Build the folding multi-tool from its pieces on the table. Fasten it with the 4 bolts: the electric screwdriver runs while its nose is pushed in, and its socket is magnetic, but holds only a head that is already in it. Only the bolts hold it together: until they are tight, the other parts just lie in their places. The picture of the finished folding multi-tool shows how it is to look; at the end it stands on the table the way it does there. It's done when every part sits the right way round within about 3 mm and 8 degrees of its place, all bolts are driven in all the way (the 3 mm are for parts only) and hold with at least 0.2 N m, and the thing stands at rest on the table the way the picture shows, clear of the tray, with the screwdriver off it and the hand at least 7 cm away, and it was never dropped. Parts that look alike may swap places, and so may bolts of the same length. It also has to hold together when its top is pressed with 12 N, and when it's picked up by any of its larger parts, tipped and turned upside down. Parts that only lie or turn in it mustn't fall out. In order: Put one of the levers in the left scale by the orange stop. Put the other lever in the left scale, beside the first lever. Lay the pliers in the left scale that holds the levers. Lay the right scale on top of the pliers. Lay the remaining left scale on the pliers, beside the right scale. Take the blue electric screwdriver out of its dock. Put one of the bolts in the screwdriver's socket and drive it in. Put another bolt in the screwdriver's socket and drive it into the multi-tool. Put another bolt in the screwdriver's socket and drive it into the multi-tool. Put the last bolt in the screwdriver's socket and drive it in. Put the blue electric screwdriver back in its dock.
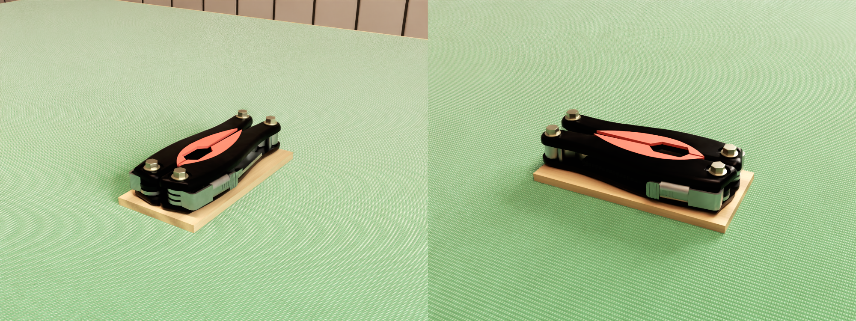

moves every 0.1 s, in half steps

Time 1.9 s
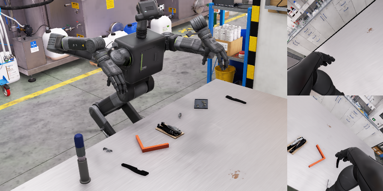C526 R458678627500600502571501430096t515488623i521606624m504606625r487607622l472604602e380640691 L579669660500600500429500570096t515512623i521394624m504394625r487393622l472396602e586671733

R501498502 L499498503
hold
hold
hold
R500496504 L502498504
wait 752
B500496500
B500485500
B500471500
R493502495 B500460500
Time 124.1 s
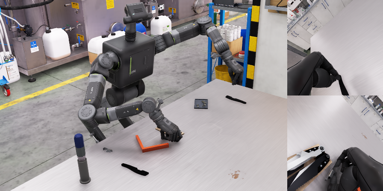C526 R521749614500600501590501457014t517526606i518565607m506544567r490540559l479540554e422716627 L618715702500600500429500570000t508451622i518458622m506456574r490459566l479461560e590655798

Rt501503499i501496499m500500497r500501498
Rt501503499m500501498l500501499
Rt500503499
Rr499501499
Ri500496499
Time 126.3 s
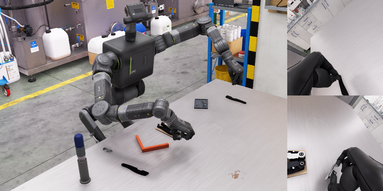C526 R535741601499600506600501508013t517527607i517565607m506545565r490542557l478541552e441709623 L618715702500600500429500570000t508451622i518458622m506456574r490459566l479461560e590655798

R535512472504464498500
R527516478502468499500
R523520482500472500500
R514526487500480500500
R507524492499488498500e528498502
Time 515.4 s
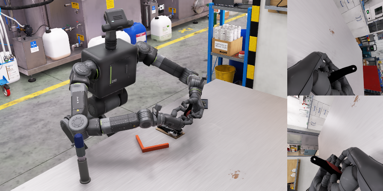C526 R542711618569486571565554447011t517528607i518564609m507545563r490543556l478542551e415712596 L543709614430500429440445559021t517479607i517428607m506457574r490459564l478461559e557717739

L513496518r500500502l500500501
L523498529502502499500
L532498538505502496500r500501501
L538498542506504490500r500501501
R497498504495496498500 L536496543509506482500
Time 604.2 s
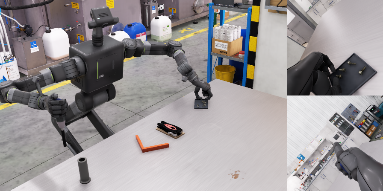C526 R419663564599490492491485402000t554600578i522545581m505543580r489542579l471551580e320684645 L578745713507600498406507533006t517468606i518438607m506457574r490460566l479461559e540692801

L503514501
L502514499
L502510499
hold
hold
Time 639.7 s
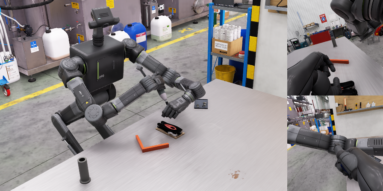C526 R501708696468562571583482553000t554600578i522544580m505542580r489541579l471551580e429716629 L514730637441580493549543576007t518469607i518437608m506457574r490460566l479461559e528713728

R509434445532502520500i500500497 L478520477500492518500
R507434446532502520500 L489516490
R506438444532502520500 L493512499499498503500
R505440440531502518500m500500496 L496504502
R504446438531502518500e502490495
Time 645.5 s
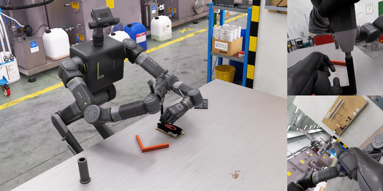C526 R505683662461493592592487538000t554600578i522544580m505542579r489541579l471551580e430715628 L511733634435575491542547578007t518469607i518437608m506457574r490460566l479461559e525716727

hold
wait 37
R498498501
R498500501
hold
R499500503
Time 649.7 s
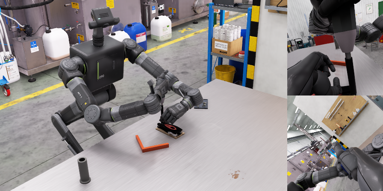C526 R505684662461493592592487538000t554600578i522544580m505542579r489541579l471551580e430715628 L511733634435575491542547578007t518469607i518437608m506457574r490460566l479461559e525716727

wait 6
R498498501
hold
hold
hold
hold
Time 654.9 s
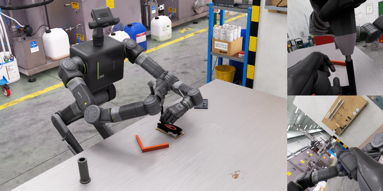C526 R505685661461492592592487538000t554600578i522544580m505542579r489541579l471551580e430715628 L511733634435575490542547578007t518469607i518437608m506457574r490460566l479461559e525716727

hold
R497500504
hold
Rr500500497
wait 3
R498498501
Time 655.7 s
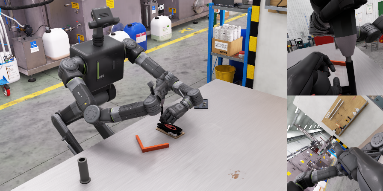C526 R505685661461493592592487538000t554600578i522544580m505542579r489541579l471551580e429715628 L511733634435575491542547578007t518469607i518437608m506457574r490460566l479461559e525716727

R498502501
R499504503500500500500
R499506503i500500497
R498506501
R498508501
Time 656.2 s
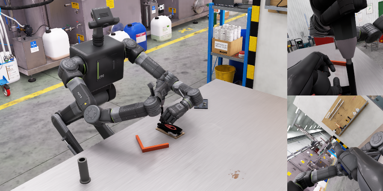C526 R505686661461492592592487538000t554600578i522544580m505542579r489541579l471551580e429716629 L511733634435575490542547578007t518469607i518437608m506457574r490460566l479461559e525716727

hold
hold
hold
R498506501
R498506501503500501500
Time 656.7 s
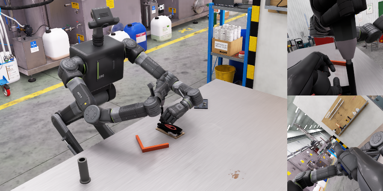C526 R505687661461493592592487538000t554600578i522544580m505542579r489541579l471551580e430716629 L511733634435575491542547578007t518469607i518437608m506457574r490460566l479461559e525716726

R498504501
hold
R499504503
hold
hold
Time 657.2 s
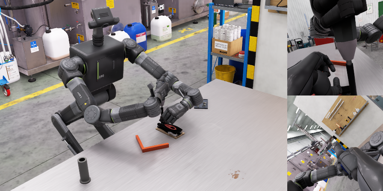C526 R505687661461492592592486538000t554600578i522544580m505542579r489541579l471551580e429716629 L511733634435575491542547578007t518469607i518437608m506457574r490460566l479461559e525716726

R498504501
hold
R498506501
hold
hold
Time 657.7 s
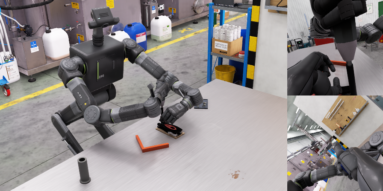C526 R505687661461492592592486538000t554600578i522544580m505542579r489541579l471551580e429716629 L511733634435575490542547578007t518469607i518437608m506457574r490460566l479461559e525716726

hold
hold
R499506503
hold
hold
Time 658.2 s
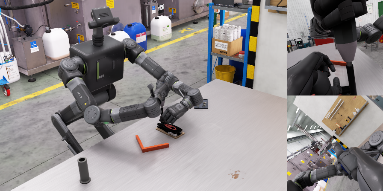C526 R505688661461492592592486538000t554600578i522544580m505542579r489541579l471551580e429716629 L511733634435575490542547578007t518469607i518437608m506457574r490460566l479461559e525716726

hold
hold
R498506501
hold
hold
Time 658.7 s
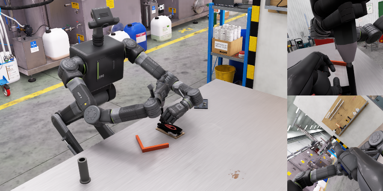C526 R505688661461492592592486538000t554600578i522544580m505542579r489541579l471551580e429717629 L511733634435575490542547578007t518469607i518437608m506457574r490460566l479461559e525716726

hold
hold
hold
R499506503i500500497r500500496
Rm500501496
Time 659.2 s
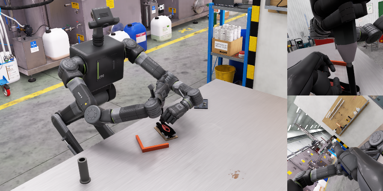C526 R505688661460492591591486539000t554600578i521543579m505540579r489539578l471550580e430716629 L511733634435575490542547578007t518469607i518437608m506457574r490460566l479461559e525716726

Ri500500497
R500504500m500501496r499501496
Rm500501496
R500506500i500500497r500501496
Rm500501496
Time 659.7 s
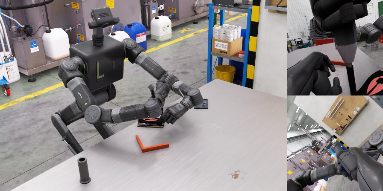C526 R505688661460492591591486539000t554600578i521542578m505539578r489538577l471550580e430716629 L511733634435575490542547578007t518469607i518437608m506457574r490460566l479461559e525716726

Rr500501496
hold
hold
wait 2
R498506501
hold
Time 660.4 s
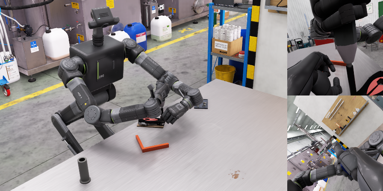C526 R505689661461493592591486538000t554600578i521542579m505539578r489538577l471550580e430717629 L511733634435575490542547578007t518469607i518437608m506457574r490460566l479461559e525716726

hold
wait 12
Re570568622
hold
R502512499 L499498503
hold
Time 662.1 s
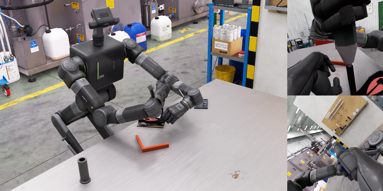C526 R505689662461492592592486538000t555600578i521541578m505539578r489538577l471550579e438725644 L511733634435575490542547578007t518469607i518437608m506457574r490460566l479461559e525716726

Rr500501497
Rr500501497
hold
hold
hold
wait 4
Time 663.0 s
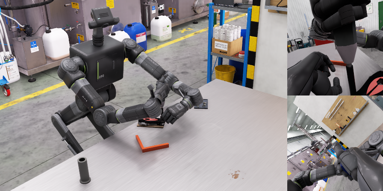C526 R505689661461493592591486538000t555600578i521542579m505539578r489538578l471550580e439725644 L511733634435575490542547578007t518469607i518437608m506457574r490460566l479461559e525716726

hold
hold
hold
hold
hold
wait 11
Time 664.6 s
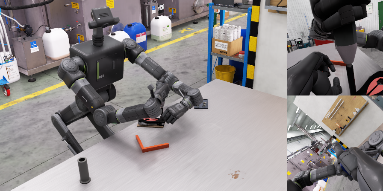C526 R505689661461493592591486538000t555600578i521542579m505539578r489538578l471550580e439725644 L511733634435575490542547578007t518469607i518437608m506457574r490460566l479461559e525716727

hold
hold
hold
hold
hold
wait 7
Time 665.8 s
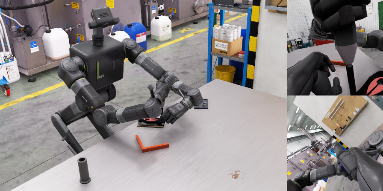C526 R505689661461493592591486538000t555600578i521542579m505539578r489538578l471550580e439725644 L511733634435575490542547578007t518469607i518437608m506457574r490460566l479461559e525716727

hold
hold
hold
hold
hold
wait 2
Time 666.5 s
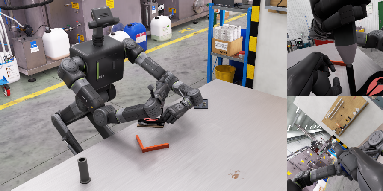C526 R505689661461493592591486538000t555600578i521542579m505539578r489538578l471550580e439725644 L511733634435575490542547578007t518469607i518437608m506457574r490460566l479461559e525716727

hold
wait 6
L498502501
L498506501
L498512501
L498514501
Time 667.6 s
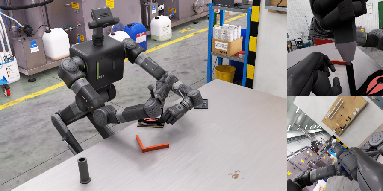C526 R505689661461493592591486538000t555600578i521542579m505539578r489538578l471550580e439725644 L511735634435575490542547578007t518469607i518437608m506457574r490460566l479461559e525716726

L498516501
L498514501
L500512500
L499508498
hold
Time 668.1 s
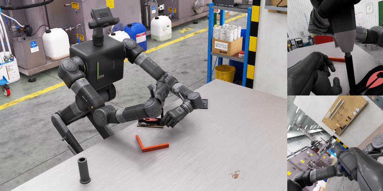C526 R505689661461493592591486538000t555600578i521542579m505539578r489538578l471550580e439725644 L511739634434575490542547578007t518469607i518437608m506457574r490460566l479461559e524717726

hold
hold
hold
hold
hold
L498500501
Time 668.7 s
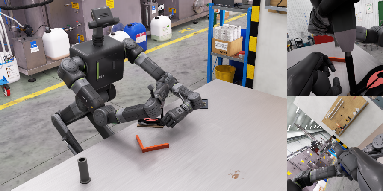C526 R505689661461493592591486538000t555600578i521542579m505539578r489538578l471550580e439725644 L511739634435575490542547578007t518469607i518437608m506457574r490460566l479461559e524717726

L498504501
L498504501
hold
hold
hold
hold
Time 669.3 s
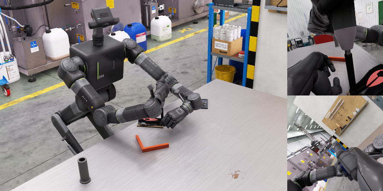C526 R505689661461493592591486538000t555600578i521542579m505539578r489538578l471550580e439725644 L511740634435575490542547578007t518469607i518437608m506457574r490460566l479461559e524717725

hold
hold
L498500501
L498504501
L498506501
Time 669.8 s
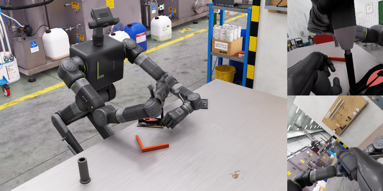C526 R505689661461493592591486538000t555600578i521542579m505539578r489538578l471550580e439725644 L511740634435575490542547578007t518469607i518437608m506457574r490460566l479461559e523717725

hold
hold
hold
hold
hold
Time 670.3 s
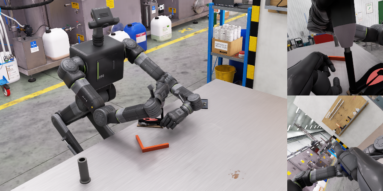C526 R505689661461493592591486538000t555600578i521542579m505539578r489538578l471550580e439725644 L511741634435575490542547578007t518469607i518437608m506457574r490460566l479461559e523718725

L500500500
L498504501
L496504502
L497504504
hold
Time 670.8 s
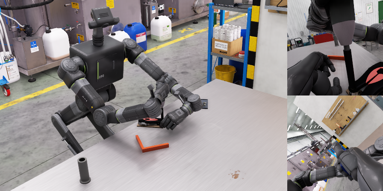C526 R505689661461493592591486538000t555600578i521542579m505539578r489538578l471550580e439725644 L511742634435575491542547578007t518469607i518437608m506457574r490460566l479461559e523718725

hold
hold
hold
hold
R498502501
R498498501e495500494
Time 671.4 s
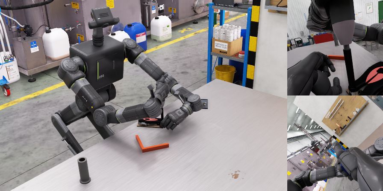C526 R505689661461493592591486538000t555600578i521542579m505539578r489538578l471550580e439725644 L511742634435575490542547578007t518469607i518437608m506457574r490460566l479461559e523718725

R498496501
R498494501e491494486
R498488501 L498496501
R497484499e492492484
R496478500
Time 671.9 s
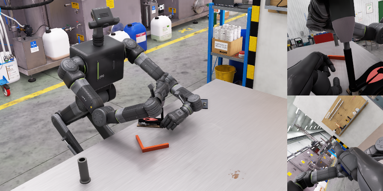C526 R505687661461491592592487538000t555600578i521542579m505539578r489538577l471550579e437724641 L511742634434575491542547578007t518469607i518437608m506457574r490460566l479461559e523718725

R496476502e496486482
R497474504
R496474502e496482482
R496476502 L498490501
R496480502e494484483 L498478501
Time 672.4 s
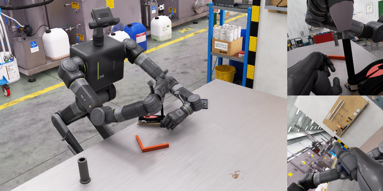C526 R505682661461491592592486538000t555600578i521542579m505539578r489538577l471550579e436721638 L511741634435575491542547578007t518469607i518437608m506457574r490460566l479461559e523718726

R497484504 L499468503
L500466504e512486503
L497470504
R498496501 L498476501
L498486501
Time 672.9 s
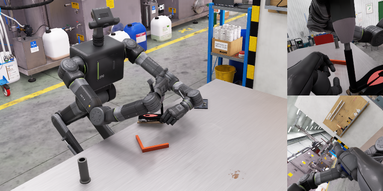C526 R505681661461491592592486538000t555600578i521542579m505539578r489538577l471550579e435720637 L511734634435575491542547578007t518469607i518437608m506457574r490460566l479461559e526716727

hold
hold
hold
hold
hold
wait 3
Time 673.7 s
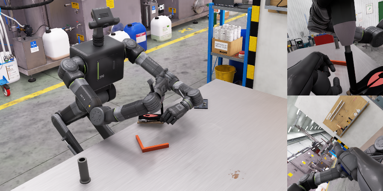C526 R505681661461491592592486538000t555600578i521542579m505539578r489538577l471550579e435720637 L511734634435575491542547578007t518469607i518437608m506457574r490460566l479461559e526716727

hold
hold
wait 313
R497498504e497494493
R499500503
R499502503e495492489
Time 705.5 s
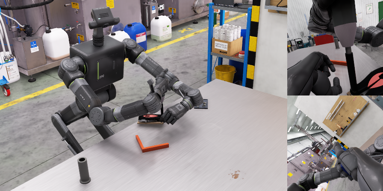C526 R505682661461491592592486538000t555600578i521542579m505539578r489538577l471550579e435720636 L511734634435575491542547578007t518469607i518437608m506457574r490460566l479461559e526716727

R499502503
R497504504
R496504502
R498504501
R499504503
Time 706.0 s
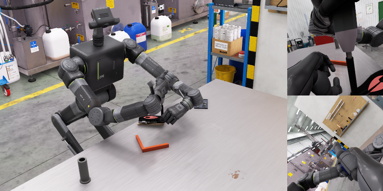C526 R505684661461491592592486538000t555600578i521542579m505539578r489538577l471550579e434721635 L511734634435575491542547578007t518469607i518437608m506457574r490460566l479461559e526716727

R499502503
R499500503
R498500501
R496500502
R496502502
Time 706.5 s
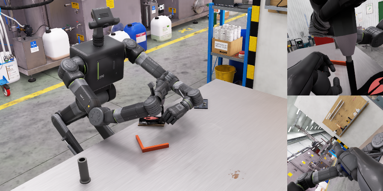C526 R505685661461491592592486538000t555600578i521542579m505539578r489538577l471550579e434721636 L511734634435575490542547578007t518469607i518437608m506457574r490460566l479461559e526716727

R496502502
R497502504
R497502504
R497502504
hold
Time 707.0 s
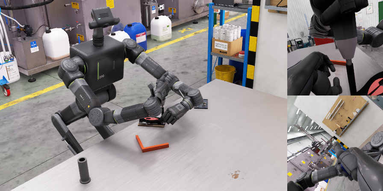C526 R505687661461491592592486538000t555600578i521542579m505539578r489538577l471550579e434721636 L511734634435575491542547578007t518469607i518437608m506457574r490460566l479461559e526716727

hold
hold
hold
hold
R496496502
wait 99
L501492502
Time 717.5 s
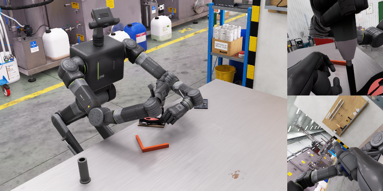C526 R505687661461491592592486538000t555600578i521542579m505539578r489538577l471550579e434722636 L511734634435575491542547578007t518469607i518437608m506457574r490460566l479461559e526716727

L504486500
L517476503498496496500
L529466510497492493500
L547456524492486488500
L559452536490480485500
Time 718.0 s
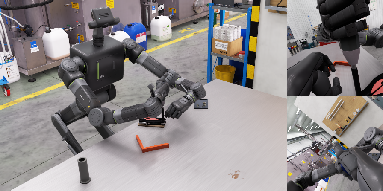C526 R505687661461491592592486538000t555600578i521542579m505539578r489538577l471550579e434722636 L519727636440578483539547579007t518469607i518437608m506457574r490460566l479461559e529714730

R501496502498502501500 L574458549489476481500
R505496502498504501500 L584468555488474479500e536496580
R511496499498506501500 L590482559487474477500
R514498498498508501500 L593490560487474477500
R517498494500510500500 L590502559487474477500
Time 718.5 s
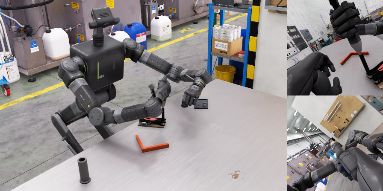C526 R508687661465490593593487534000t555600578i521542579m505539578r489538578l471550580e434721636 L543722649462585463530549582007t518469607i518437608m506457574r490460566l479461559e537714750

R519498493499510498500 L589510560487472477500
R522498494496512497500 L578522556488474479500
R525498492496512497500 L568528549489478481500
R526498490496514497500 L551528537491484486500
R526498490496514495500e505488496 L534520528495488489500e496506533
